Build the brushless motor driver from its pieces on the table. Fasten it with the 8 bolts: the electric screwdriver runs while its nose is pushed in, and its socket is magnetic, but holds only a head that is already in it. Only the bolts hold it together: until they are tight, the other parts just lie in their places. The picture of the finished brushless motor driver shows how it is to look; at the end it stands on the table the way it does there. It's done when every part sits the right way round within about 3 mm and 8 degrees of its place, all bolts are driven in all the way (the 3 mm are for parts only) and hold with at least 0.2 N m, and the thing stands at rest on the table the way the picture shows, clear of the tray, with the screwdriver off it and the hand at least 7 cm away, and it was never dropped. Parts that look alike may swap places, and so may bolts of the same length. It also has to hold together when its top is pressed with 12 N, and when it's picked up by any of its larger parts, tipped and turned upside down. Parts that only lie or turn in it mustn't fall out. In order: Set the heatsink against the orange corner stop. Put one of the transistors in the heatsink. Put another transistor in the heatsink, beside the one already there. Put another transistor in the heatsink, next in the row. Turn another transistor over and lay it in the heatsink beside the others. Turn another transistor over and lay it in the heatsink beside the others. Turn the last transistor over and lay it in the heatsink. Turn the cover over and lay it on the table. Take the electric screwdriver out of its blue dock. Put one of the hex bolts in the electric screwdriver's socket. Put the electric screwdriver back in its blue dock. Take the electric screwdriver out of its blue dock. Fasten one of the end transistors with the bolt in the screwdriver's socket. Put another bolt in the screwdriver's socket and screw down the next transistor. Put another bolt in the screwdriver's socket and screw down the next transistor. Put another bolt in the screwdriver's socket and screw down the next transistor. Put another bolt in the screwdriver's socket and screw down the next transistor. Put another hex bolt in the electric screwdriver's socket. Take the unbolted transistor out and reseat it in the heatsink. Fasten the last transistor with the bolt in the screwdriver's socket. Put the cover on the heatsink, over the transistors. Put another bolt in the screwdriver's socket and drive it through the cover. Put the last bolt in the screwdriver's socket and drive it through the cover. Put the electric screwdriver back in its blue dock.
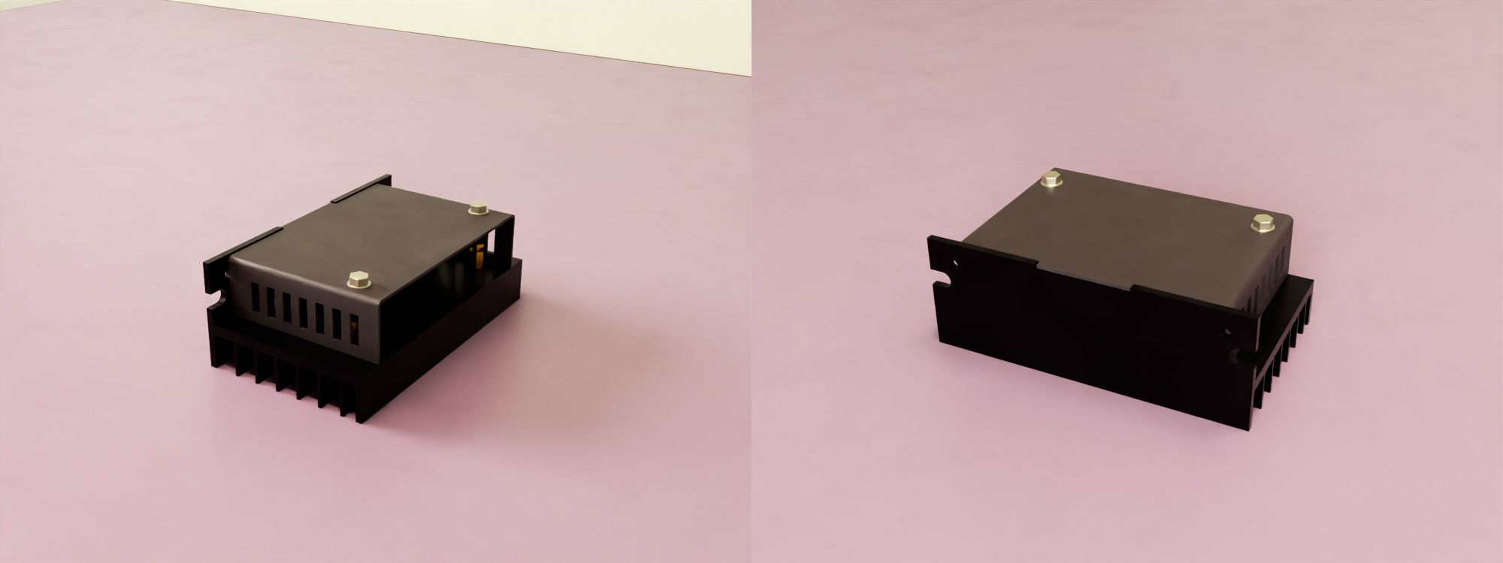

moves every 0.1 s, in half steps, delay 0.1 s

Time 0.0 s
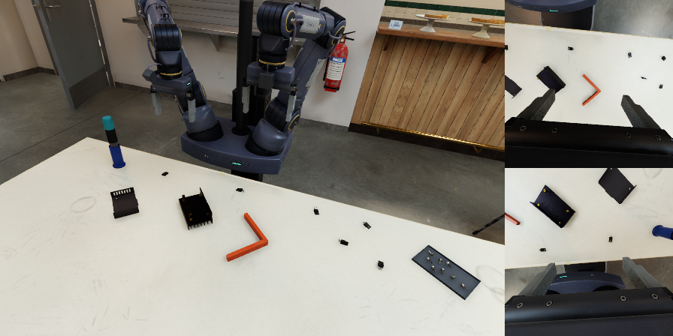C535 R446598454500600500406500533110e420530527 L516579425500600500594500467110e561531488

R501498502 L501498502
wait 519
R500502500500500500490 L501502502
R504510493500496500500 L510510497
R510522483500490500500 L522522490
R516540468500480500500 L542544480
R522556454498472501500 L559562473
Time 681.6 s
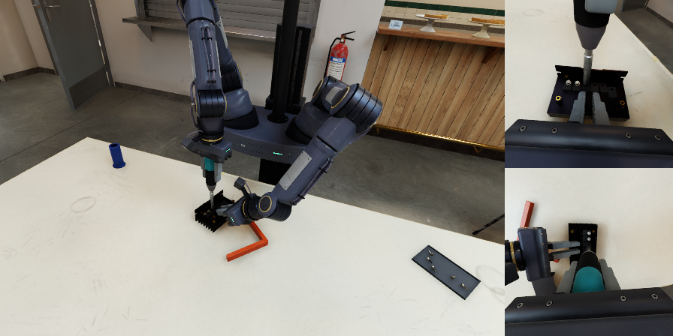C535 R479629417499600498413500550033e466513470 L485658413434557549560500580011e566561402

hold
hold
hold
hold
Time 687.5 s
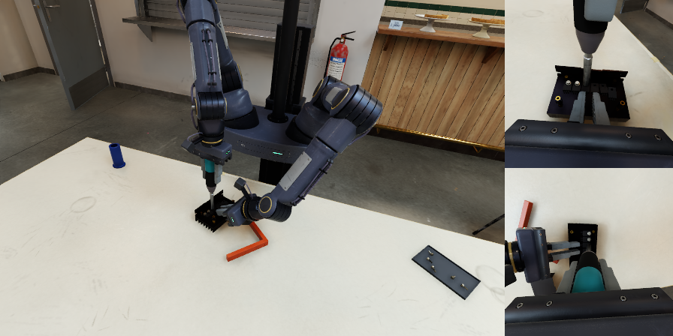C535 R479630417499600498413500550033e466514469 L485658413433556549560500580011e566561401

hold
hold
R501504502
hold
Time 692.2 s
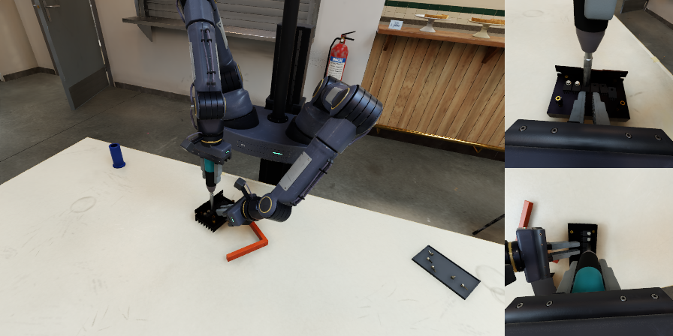C535 R478630417500600498413500550033e466513470 L485658413433556549560500580011e566561401

hold
hold
hold
hold
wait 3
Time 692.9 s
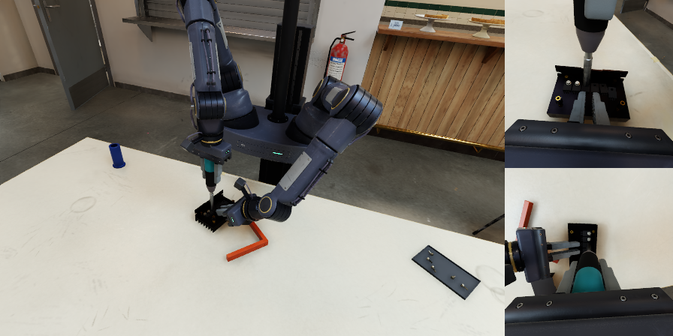C535 R478630417500600498413500550033e466513470 L485658413433556549560500580011e566561401

hold
hold
hold
hold
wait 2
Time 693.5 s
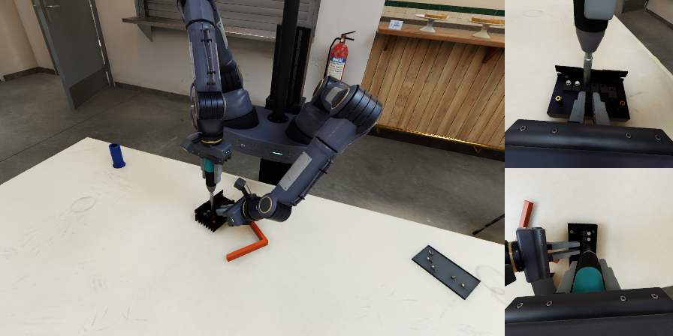C535 R478630417500600498413500550033e466513470 L485658413433556549560500580011e566561401

hold
hold
hold
hold
hold
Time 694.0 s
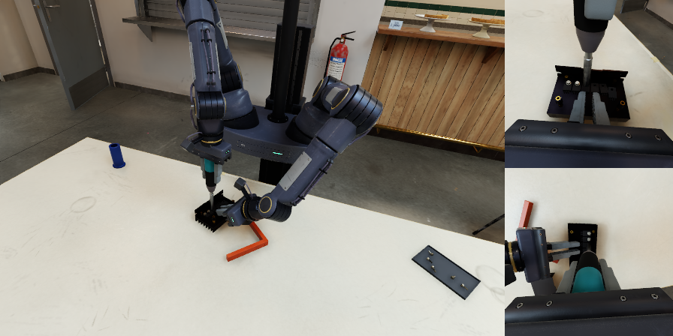C535 R478630417500600498413500550033e466513470 L485658413433556549560500580011e566561401

hold
hold
hold
hold
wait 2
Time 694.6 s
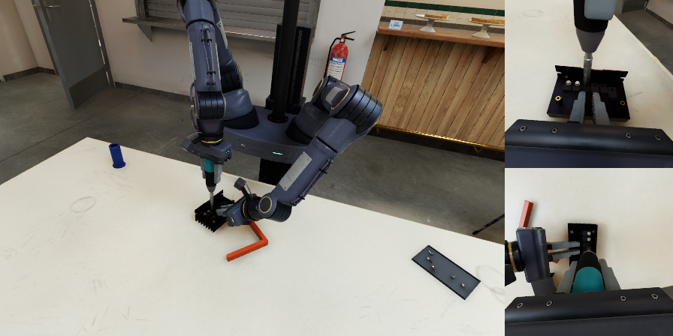C535 R478630417500600498413500550033e466513470 L485658413433556549560500580011e566561401

hold
hold
hold
hold
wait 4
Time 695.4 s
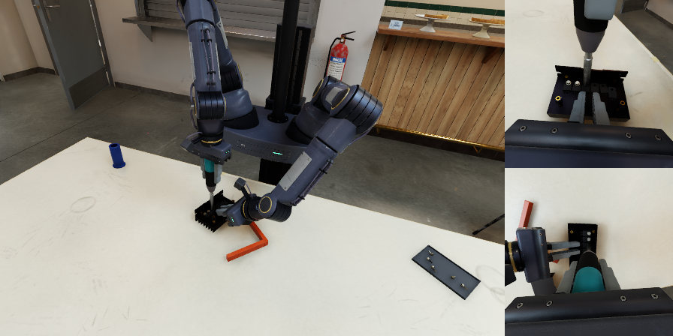C535 R478630417500600498413500550033e466513470 L485658413433556549560500580011e566561401

hold
hold
hold
hold
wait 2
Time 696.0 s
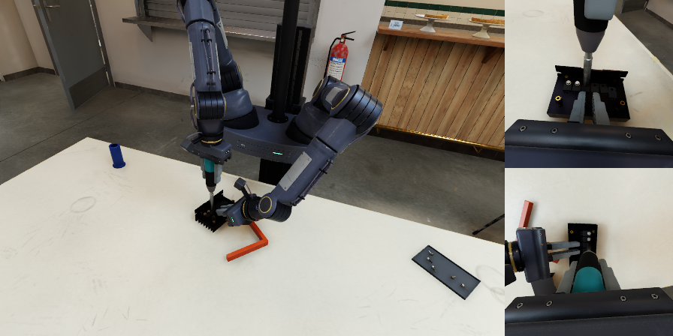C535 R478630417500600498413500550033e466513470 L485658413433556549560500580011e566561401

hold
hold
hold
hold
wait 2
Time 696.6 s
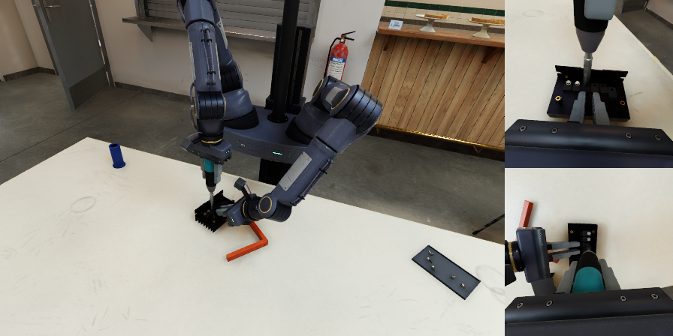C535 R478630417500600498413500550033e466513470 L485658413433556549560500580011e566561401

hold
hold
hold
hold
hold
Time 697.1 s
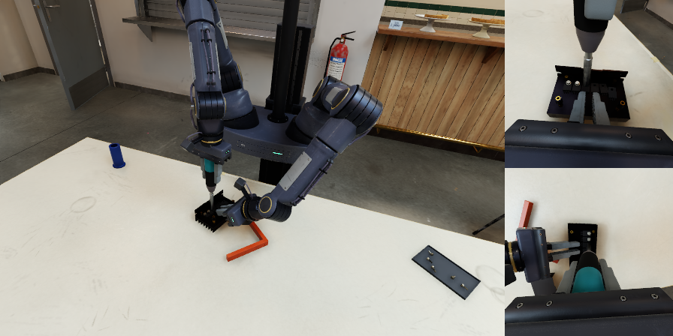C535 R478630417500600498413500550033e466513470 L485658413433556549560500580011e566561401

hold
R501498502
R501494502
R501486502
R501478502
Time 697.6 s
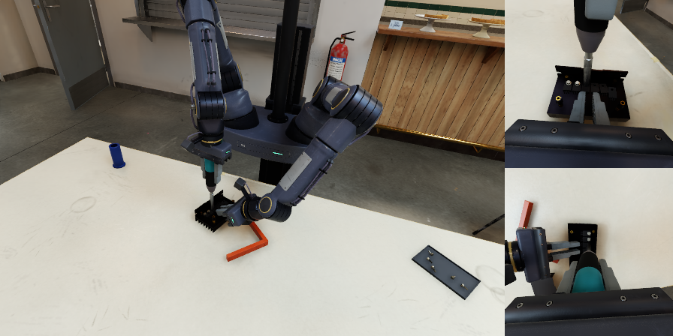C535 R478630417499600498413500550033e466513470 L485658413433556549560500580011e566561401

R501470502
R500466500
R500454500 L502500499
R501438502 L506492498
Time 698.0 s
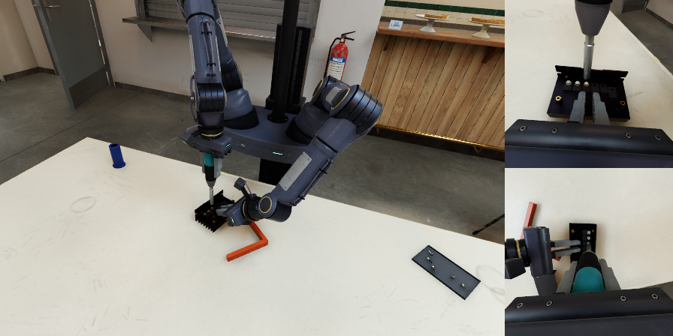C535 R478625417499600498413500550033e465511473 L485658413433556549560500580011e566561401

R501428504 L516476491
R499424504 L528458482
R499438504 L548452472499500496500
R501456502 L567456466502498493500
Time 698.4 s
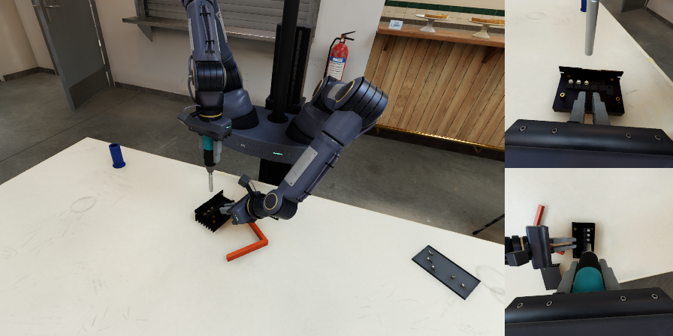C535 R478609417499600498413500550033e464507481 L489653410434557549560500580011e568557402

R502480501 L586472467504496484500
L605488468507492473500
R501498504 L610498471507490467500
L614506470507488465500
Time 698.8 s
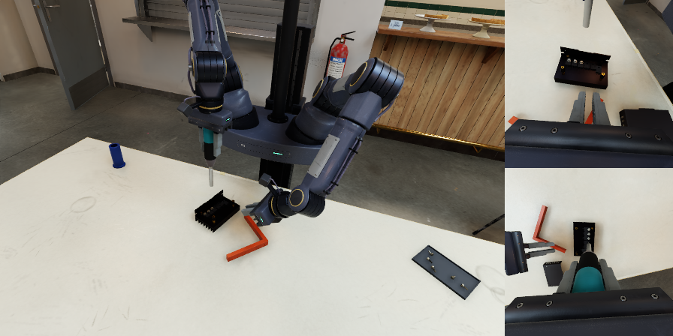C535 R478606417499600498413500550033e464506484 L509648403440564548555489583011e574547406

L610508471505488465500
L614510470505488465500
L614508470503488466500
L616506469503486466500
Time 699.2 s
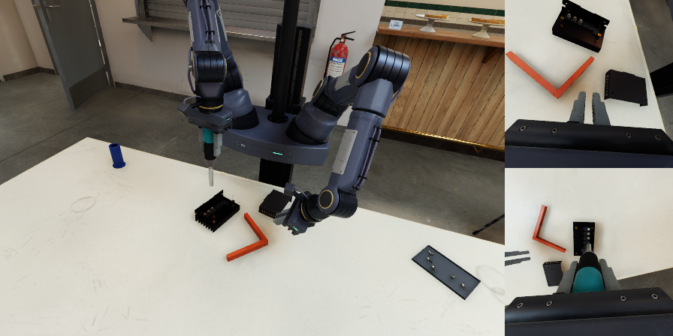C535 R478606417499600498413500550033e464506484 L532650396453575546543474587011e577540409

L615504472501486466500
L616504476501486466500
L617502473498484465500
L613498472499484467500
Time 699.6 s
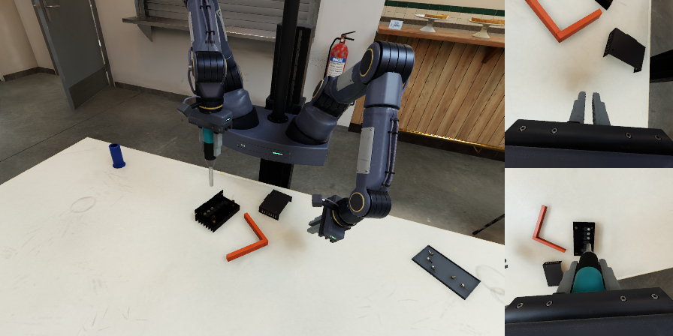C535 R478606417499600498413500550033e464506484 L556651390468585543526465590011e579537411

R499496502 L616496469497484468500
L619500466495482468500
L621500466495482466500
L618498469495482468500
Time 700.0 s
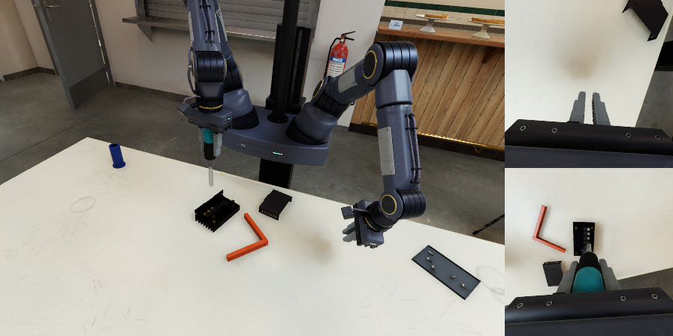C535 R478606417499600498413500550033e464506484 L581651383483591537506463593011e581537411

L617498471493482469500
L618500475491482469500
L618502475489482468500
L615502474489482470500
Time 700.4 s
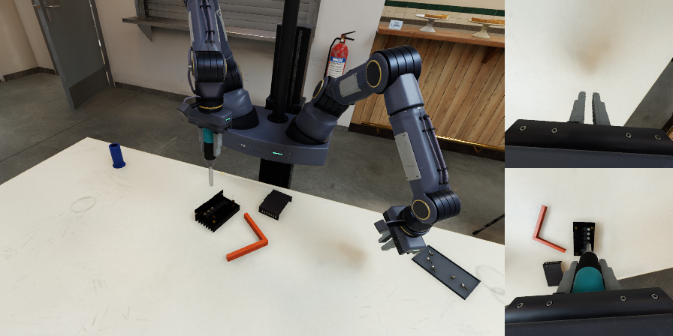C535 R478606417499600498413500550033e464506484 L606651377499595532486468594011e583539410

L617502471487480470500
L615502467486480471500
L612502468486480473500
L616502469486480471500
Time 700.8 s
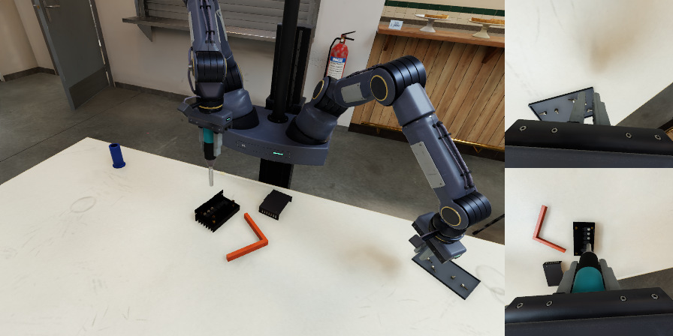C535 R478606417499600498413500550033e464506484 L630651370515596524467482593011e586545408

L607504474484482473500
L593506476485484475500
L562508485489490484500
L536510494494496493500
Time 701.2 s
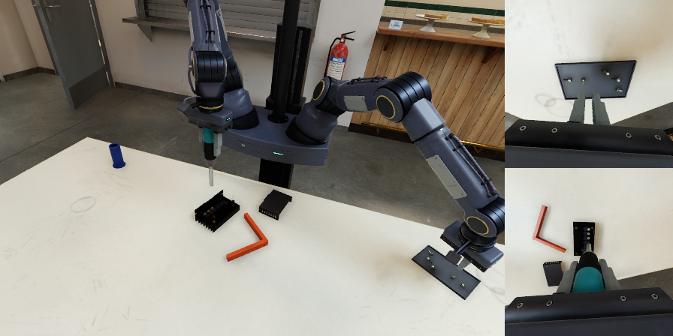C535 R478606417499600498413500550033e464506484 L649652365528594519454496589011e591553405

L515506500
hold
hold
hold
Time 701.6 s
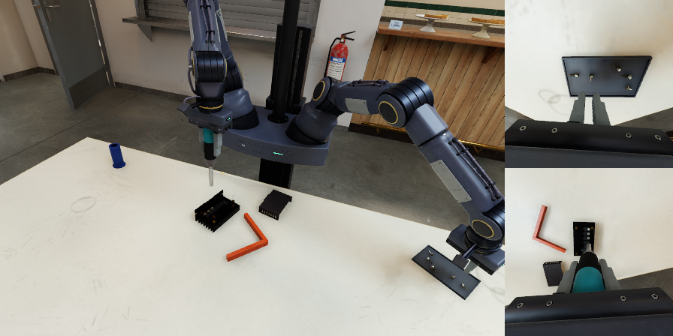C535 R478606417499600498413500550033e464506484 L654654364530594517452500588011e594556404

L499498502
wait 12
L499500502
L499508502
L499516502
L497528505499502498500
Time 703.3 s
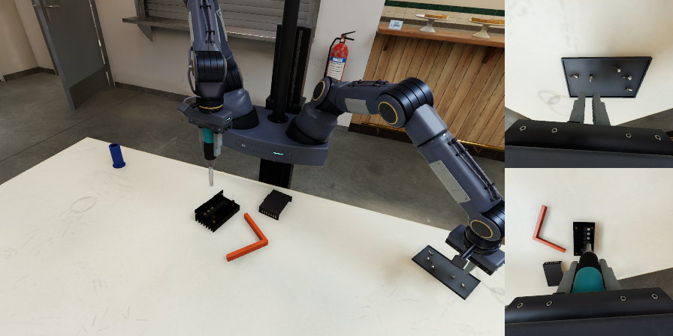C535 R478606417499600498413500550033e464506484 L654655364530594517453500588011e594556404

L497534505
L497528505500502500500
L499516502
L501506502
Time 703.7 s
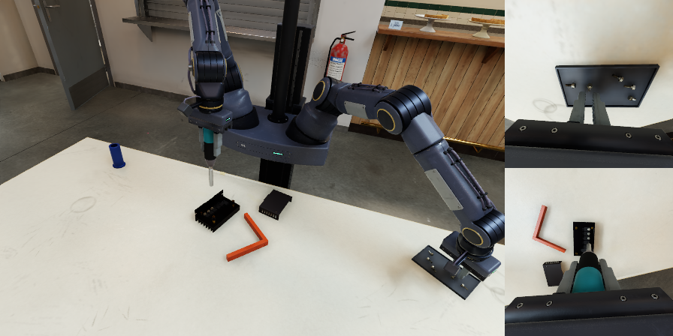C535 R478606417499600498413500550033e464506484 L654661364531594516453500588011e594560403

hold
hold
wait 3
L499500502
L499504502
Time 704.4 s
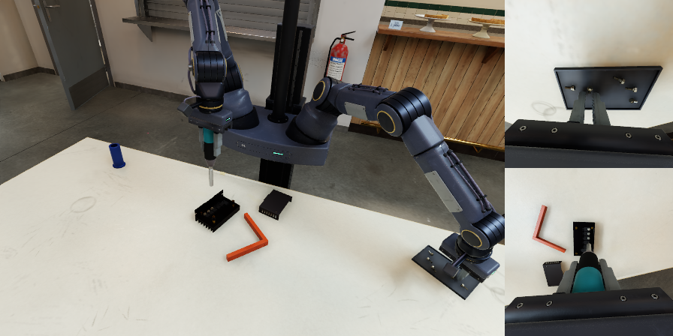C535 R478606417499600498413500550033e464506484 L654663364531594516454500589011e594561403

L499506502
L499506502
L499504502
L499498502
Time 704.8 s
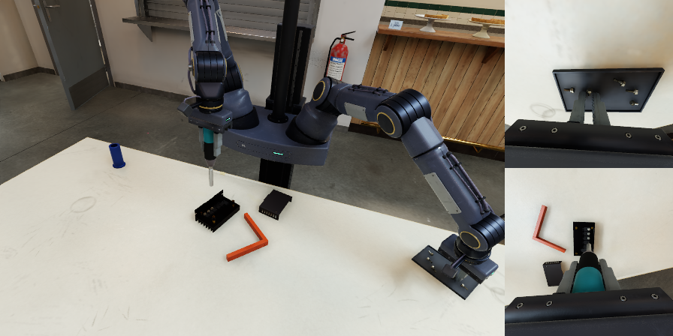C535 R478606417499600498413500550033e464506484 L654664364531594516454500589011e594562402

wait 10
L499498502500500500489
hold
hold
hold
L499496502
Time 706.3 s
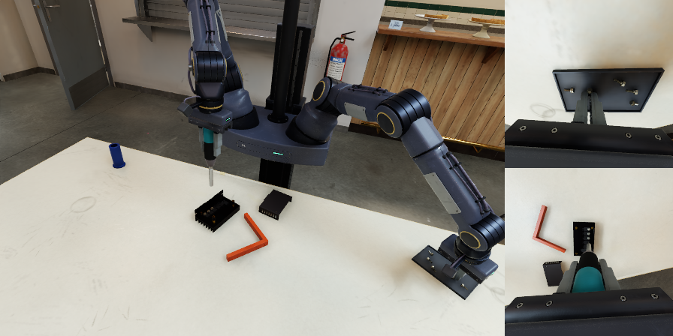C535 R478606417499600498413500550033e464506484 L654664364531594516454500589003e594562402

L499490502
L501480502
L501468502
L499460502
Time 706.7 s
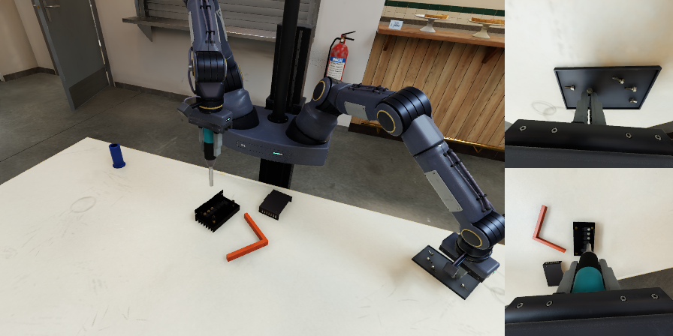C535 R478606417499600498413500550033e464506484 L654662364531594516454500589003e594561403

L499464502
L498472501
hold
hold
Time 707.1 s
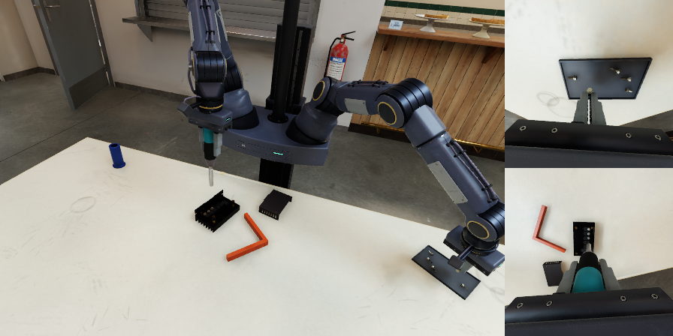C535 R478606417499600498413500550033e464506484 L654655364531594516454500589003e593556404

L499498502
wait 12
L495496504
L485492506501502502500
L468488511504506507500
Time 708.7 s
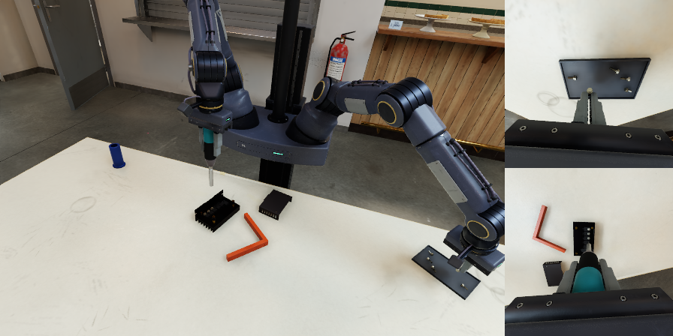C535 R478606417499600498413500550033e464506484 L653655364531594516454500589003e593556404

L438488517511510516500
L410490521515516525500
L394494524516520529500
L385494526517522531500
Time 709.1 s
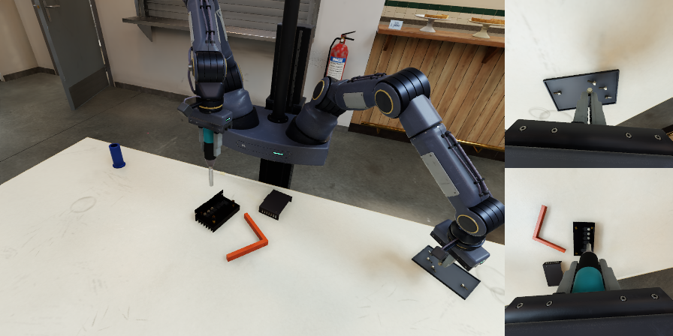C535 R478606417499600498413500550033e464506484 L639653368520595522463487592003e590551405

L383492527516520533500
L383492527514520534500
L387492526514520534500
L385494526512522534500
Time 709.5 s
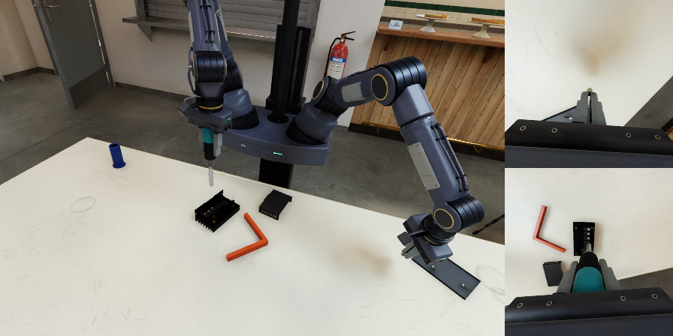C535 R478606417499600498413500550033e464506484 L615652373502595530482471594003e587545408

L385494528510520535500
L383494529508520535500
L383494529508520535500
L385492528506518536500
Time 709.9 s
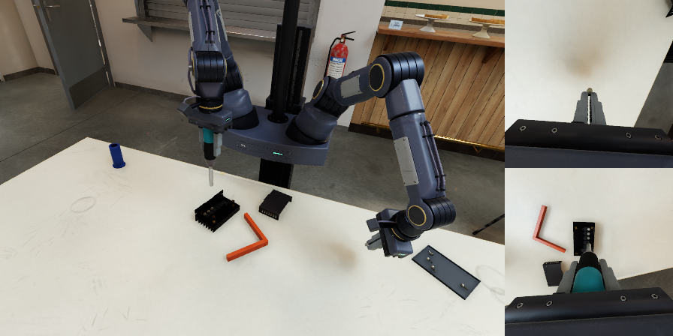C535 R478606417499600498413500550033e464506484 L591652378485591537505463593003e585542409

L385490528504518536500
L387488528502518537500
L385488526502518537500
L385490526500516537500
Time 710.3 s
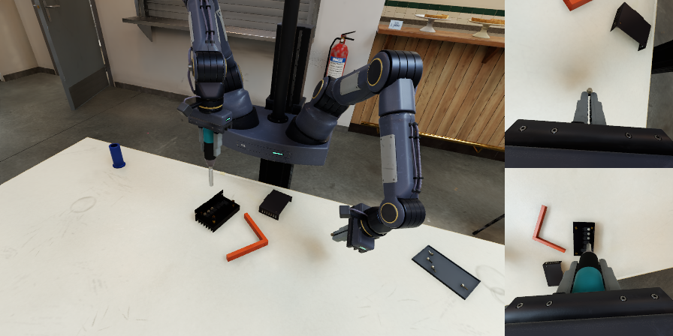C535 R478606417499600498413500550033e464506484 L567650384467584543527464589003e584541409

L383490527498516538500
L385490526498514538500
L387490526498514538500
L387490528496512538500
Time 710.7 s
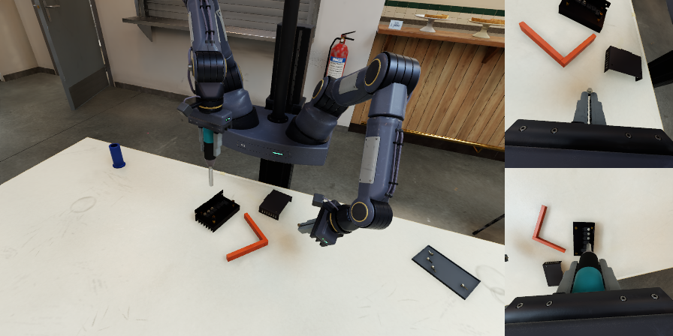C535 R478606417499600498413500550033e464506484 L546648388453575547543473586003e583543408

L387490528494512539500
R504498501500498500500 L387490528492510540500
R515498494500494500500 L393490526492510538500
R532498481500486500500 L404490529494506531500
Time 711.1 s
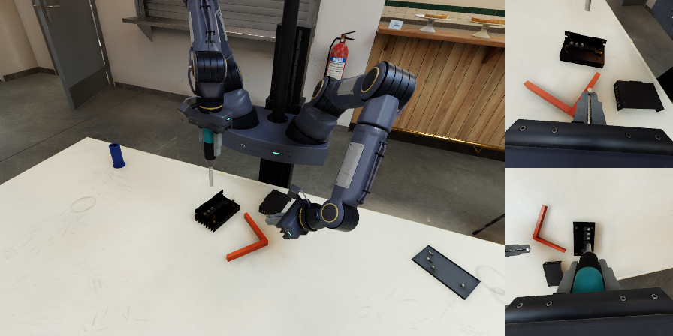C535 R479606417499600498413500549033e464506484 L519646394437559550557492582003e581548406

R554496464500478500500 L420494535496502516500
R572496453498472501500 L437498534
R579496449498468501500 L457500531
R570498455498472501500 L476498519500500500500
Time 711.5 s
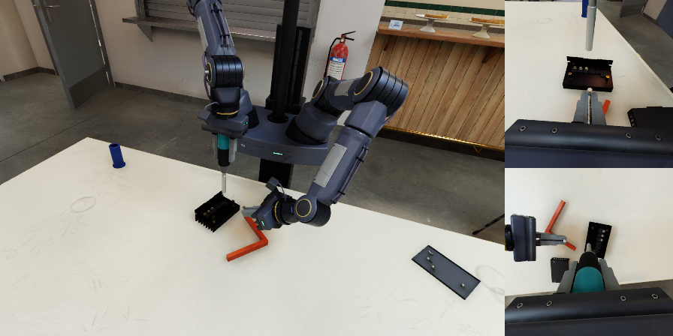C535 R491606409499600498406500534033e468509477 L504646400432554550559500581003e578551404

R553498466499480498500
R532498483499488498500
R513496494
R502496501498498501500
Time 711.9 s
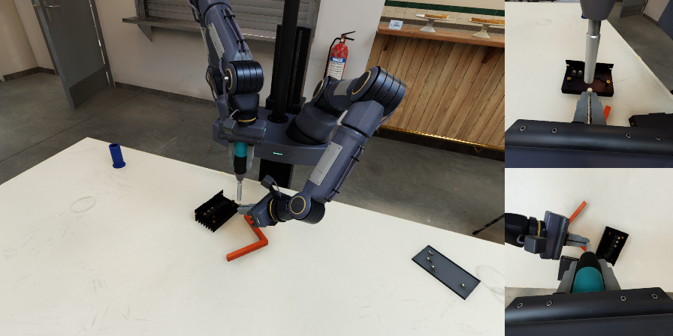C535 R501606402500600498402500521033e473512469 L502646402432554550559500580003e576551404

hold
hold
hold
hold
R501496502
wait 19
R499498502
R501502504
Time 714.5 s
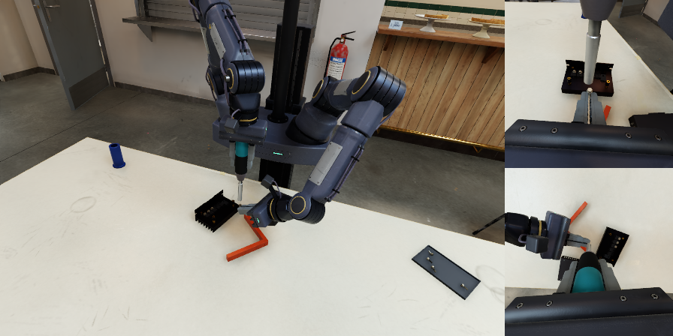C535 R501606402500600497402500521033e474512469 L502646402432554550559500580003e576551404

R502508506
R502514506
R500518506
R499514504
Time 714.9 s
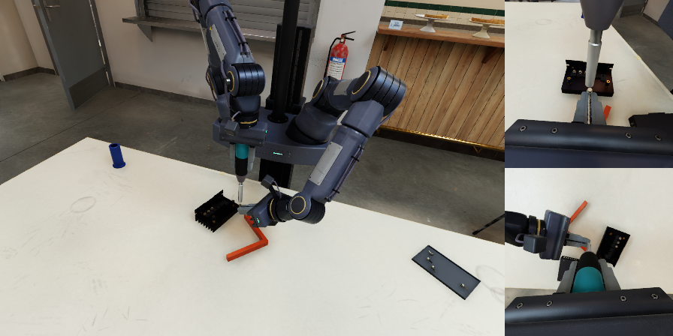C535 R501608403500600497402500521033e474513468 L502646402432554550559500580003e576551404

R499506504
R499500504
hold
hold
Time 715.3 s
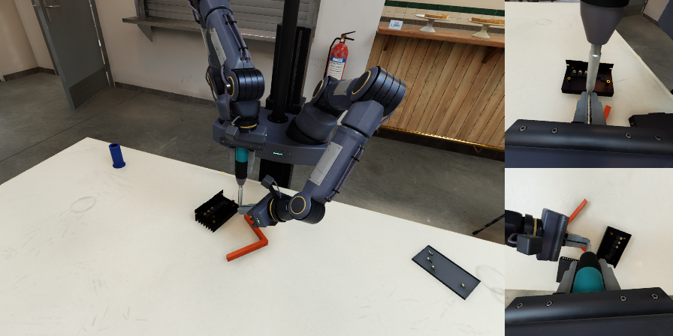C535 R501611403500600497402500521033e474513468 L502646402432554550559500580003e576551404

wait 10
R501498502
R501500502
R501500502
R501500502
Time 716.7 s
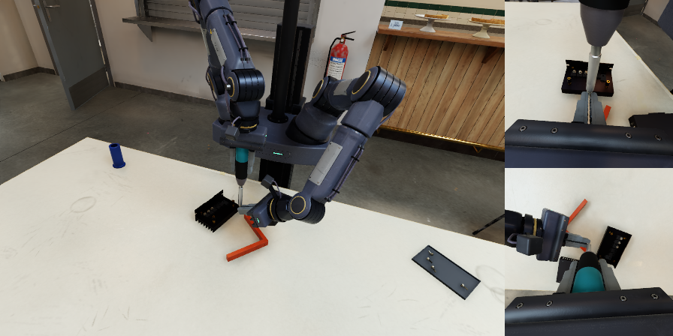C535 R501611403500600497402500521033e474513468 L502646402432554550559500580003e576551404

R501500502
hold
R499500502
hold
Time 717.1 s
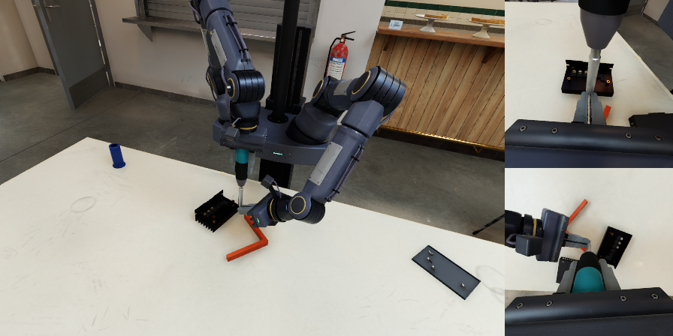C535 R501612403500600497402500521033e474513467 L502646402432554550559500580003e576551404

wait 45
L499498502500500500514
L499500502500500500508
hold
hold
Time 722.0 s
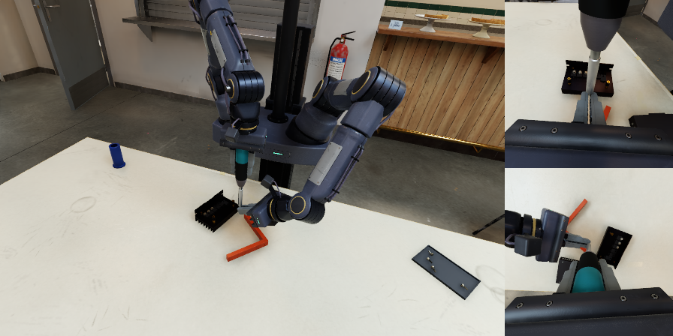C535 R501612403500600497402500521033e474514467 L501646402432554550559500580006e576551404

L501498502
R501498502
hold
R499494504
R496488507
R484484517500506500500
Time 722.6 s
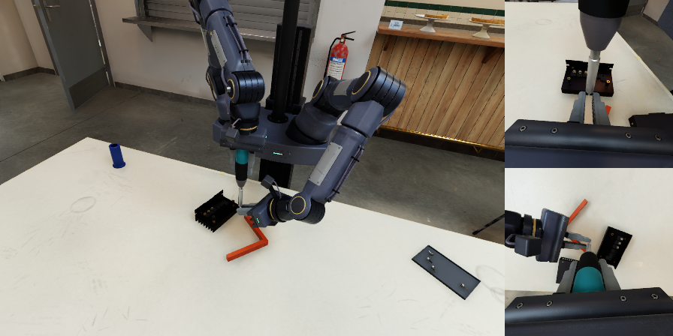C535 R501612403500600497402500521033e474514467 L502646402432554550559500580011e576551404

R464484533500516500500
R441492550500526500500 L494498508
R428500562500534500500 L485496515498500499500
R428514562502534499500 L470496525497500497500
